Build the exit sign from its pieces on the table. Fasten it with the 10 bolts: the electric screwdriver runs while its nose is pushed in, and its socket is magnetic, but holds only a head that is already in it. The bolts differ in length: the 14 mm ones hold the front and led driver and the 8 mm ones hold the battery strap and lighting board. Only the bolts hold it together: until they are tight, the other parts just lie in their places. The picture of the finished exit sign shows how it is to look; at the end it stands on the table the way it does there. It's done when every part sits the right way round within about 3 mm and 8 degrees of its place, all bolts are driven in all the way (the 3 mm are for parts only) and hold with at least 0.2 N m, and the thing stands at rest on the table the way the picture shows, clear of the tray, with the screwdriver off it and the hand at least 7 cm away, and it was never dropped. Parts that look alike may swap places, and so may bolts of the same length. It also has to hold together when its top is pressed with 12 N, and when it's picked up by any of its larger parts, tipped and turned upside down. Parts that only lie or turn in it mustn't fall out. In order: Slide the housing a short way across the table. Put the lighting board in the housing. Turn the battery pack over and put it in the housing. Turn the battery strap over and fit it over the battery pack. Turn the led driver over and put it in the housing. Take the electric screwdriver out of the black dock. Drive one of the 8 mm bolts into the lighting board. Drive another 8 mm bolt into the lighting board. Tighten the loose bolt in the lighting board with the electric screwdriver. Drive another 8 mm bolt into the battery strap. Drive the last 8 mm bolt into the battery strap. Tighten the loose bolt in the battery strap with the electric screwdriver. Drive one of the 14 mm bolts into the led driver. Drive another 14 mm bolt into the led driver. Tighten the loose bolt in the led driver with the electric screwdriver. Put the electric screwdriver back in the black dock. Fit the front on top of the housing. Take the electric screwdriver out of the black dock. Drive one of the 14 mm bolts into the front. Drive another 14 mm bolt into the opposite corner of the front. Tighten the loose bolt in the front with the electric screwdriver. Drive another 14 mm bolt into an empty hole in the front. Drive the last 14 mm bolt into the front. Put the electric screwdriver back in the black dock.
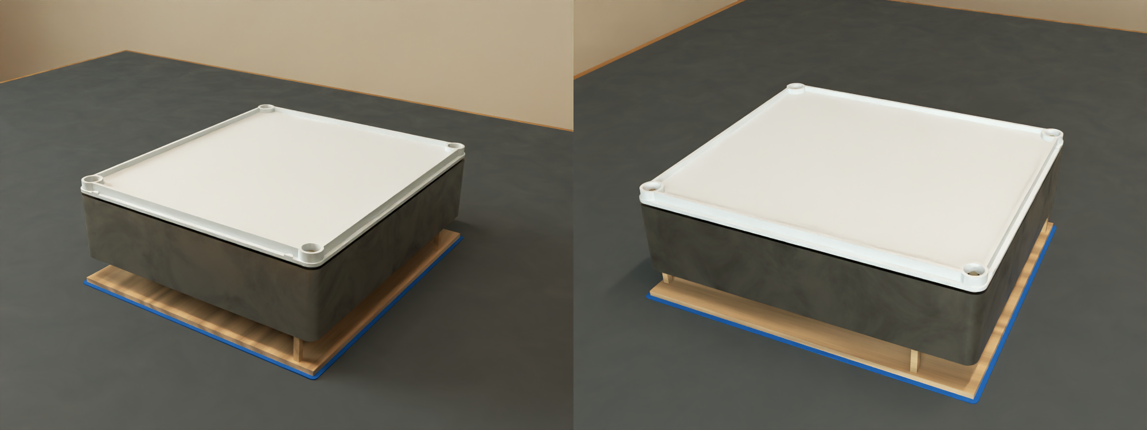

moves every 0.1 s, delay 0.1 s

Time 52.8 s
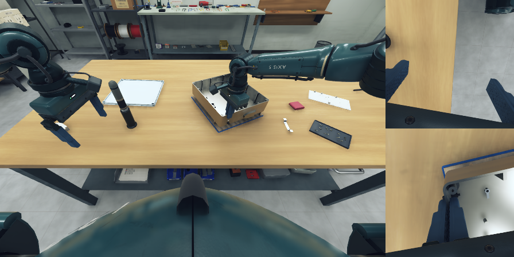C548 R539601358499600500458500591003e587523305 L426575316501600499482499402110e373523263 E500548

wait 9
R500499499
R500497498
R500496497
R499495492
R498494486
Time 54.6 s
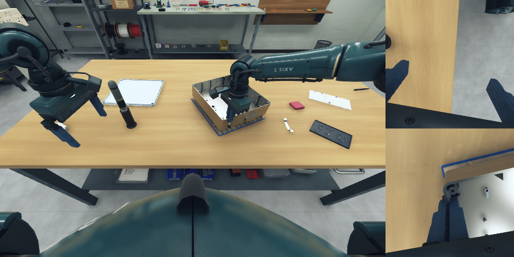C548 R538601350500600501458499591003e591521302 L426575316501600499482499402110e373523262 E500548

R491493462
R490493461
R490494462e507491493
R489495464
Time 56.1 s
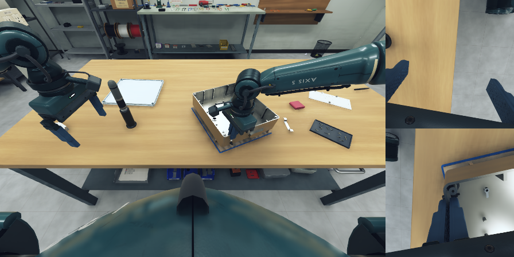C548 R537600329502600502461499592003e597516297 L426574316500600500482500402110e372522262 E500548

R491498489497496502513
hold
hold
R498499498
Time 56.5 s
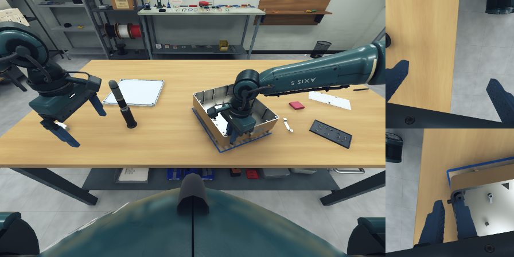C548 R535600327501600500458500591016e597516298 L426574316500600500482500402110e373523263 E500548

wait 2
R497495498
R495489497
R491477497
R487466496
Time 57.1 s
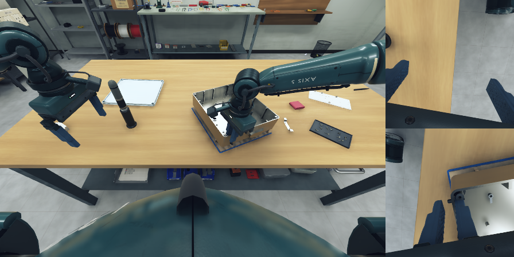C548 R535599327501600499458501591016e597516297 L426574316500600500482500402110e373523262 E500548

R485459495
R490461496
R496473498e499486494
R498482498
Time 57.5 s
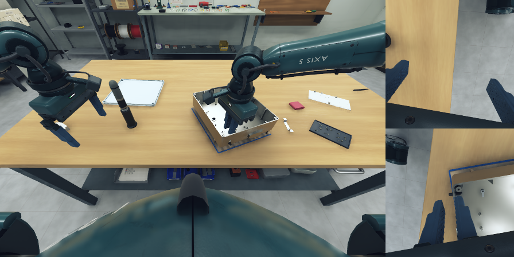C548 R531585326500600499458501591016e597510296 L426574316501600500482500402110e373523263 E500548

R499490498500500500500
hold
R500500500
hold
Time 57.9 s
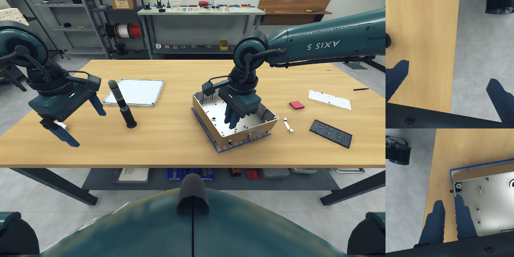C548 R530579325500600499458501591016e596506295 L426574316501600500482500402110e373522263 E500548

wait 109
R502500500500501500500
R506501501500502500500
R513503502500504500507
R522504503500507500500
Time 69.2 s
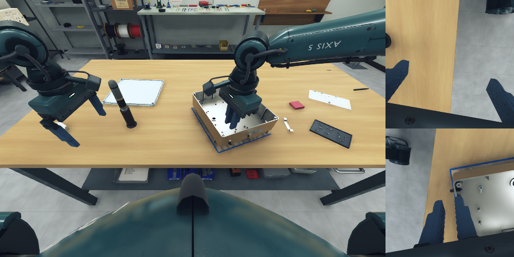C548 R531580325500600499459501591016e597507294 L426574316501600500482500402110e373522263 E500548

R530505503500511500513
R539506504500514500500
R546508506500515500509e528507479
R550510508500517500500
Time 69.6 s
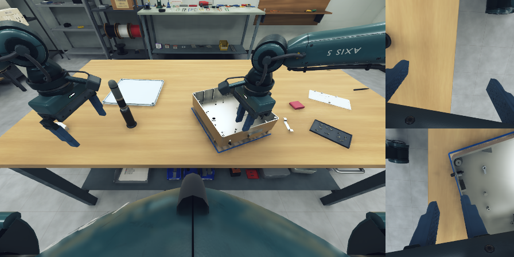C548 R543582327499600499472500596031e606509289 L426574316501600500482500402110e373522263 E500548

R551512509500517500510
R550513510500517499500
R550512510500517499510
R551510510500518499500e519518481
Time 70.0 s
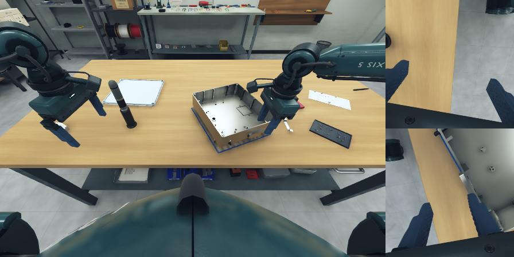C548 R564587331499600499497501600050e617514280 L426574316501600500482500402110e373523263 E500548

R551510509500518500509
R551511509500517500500
R551512509500517499509
R551513509500517499500
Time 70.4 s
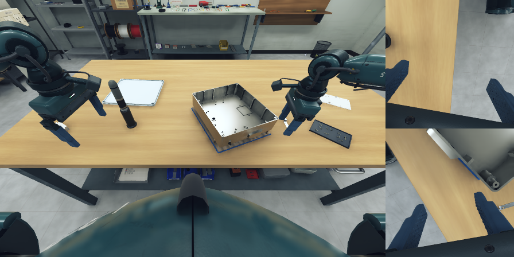C548 R586591335499600499522501597068e624521272 L426574316501600500482500402110e373523263 E500548

R551512509500517500509
R552511508500518500500
R552510507501518499509
R553511508501517499500
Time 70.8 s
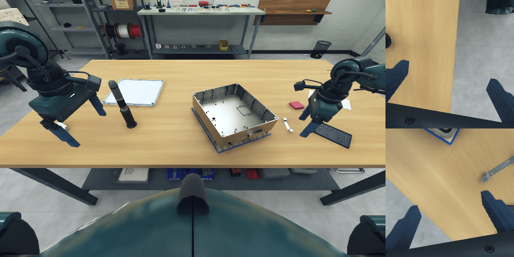C548 R607596338499600499546501589085e627525268 L426574316501600500482500402110e373523263 E500548

R553511509500517500509
R550511508500516500500
R544510507500515499507
R537509506500513499500
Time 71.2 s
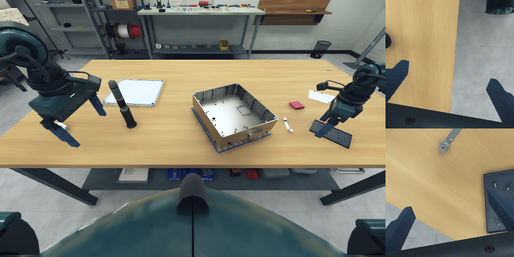C548 R629601341499600499567501574103e627529268 L426574316501600500482500402110e373523263 E500548

R529507506501510499500
R520504504501507500500
R513502502500504500500
hold
